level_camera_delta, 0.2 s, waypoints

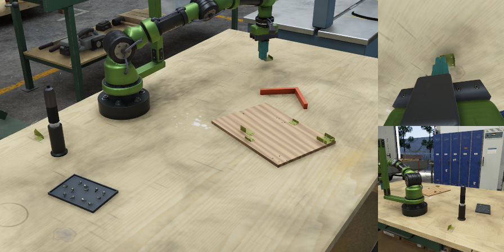R 272 697 1823, 0 100 0, 93 0 36, 0. Camera 1503, -1 48 88, 100 2 0

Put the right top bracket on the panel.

R510480462500519500500
